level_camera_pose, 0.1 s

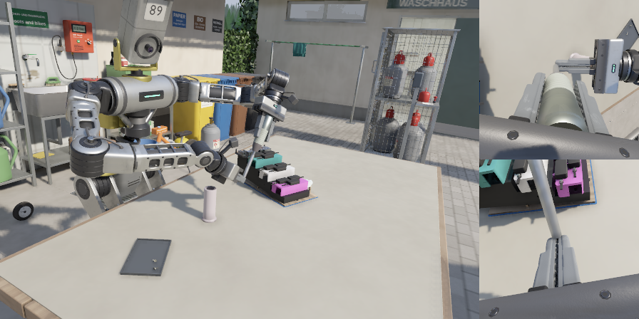R 31 409 1007, 59 56 58, 70 1 -72, 2. L 93 271 1058, -22 87 -45, -78 -43 -44, 34. Base. Camera 526, 2 32 95, 100 -7 0
R508602502559556558570501428002 L523568514478587455422457456034 B500500500

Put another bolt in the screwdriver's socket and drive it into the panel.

R508602502559556558570501428013 L523568514478586455422456456024
